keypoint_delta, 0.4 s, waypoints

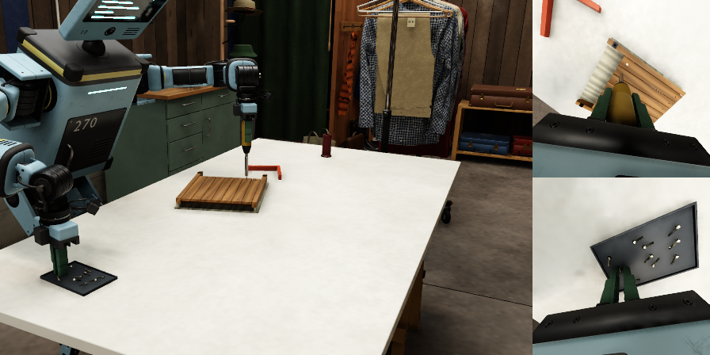R -464 553 1080, 0 100 0, 76 0 -65, 9. L -61 379 1738, 0 100 0, 24 0 -97, 34. Base. Camera 1328, 0 29 96, 100 -2 0

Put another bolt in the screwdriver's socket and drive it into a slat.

R500501500496501503503501497 L500505500498499508504499490 B500500500
